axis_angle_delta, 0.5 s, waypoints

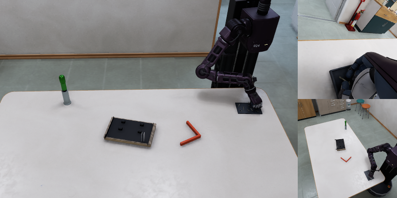R 298 -49 2, -13 9 -99, 91 41 -8, 2, tips 15 28 90, 15 50 91, 6 36 62, -8 33 56, -18 33 50. Base. Camera 1550 -1029 1328, -73 17 -66, 22 97 1

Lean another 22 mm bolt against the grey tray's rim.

position: 0.0 0.0 -0.2; rotation: 0.03 0.26 0.96 0.1; gripper: 0.1; thumb: 0.0 0.3 -0.1; index: 0.0 -0.2 -0.1; middle: 0.0 0.0 -0.1; ring: 0.0 0.0 -0.1; little: 0.0 0.0 0.0
base: 0.0 0.0 0.0
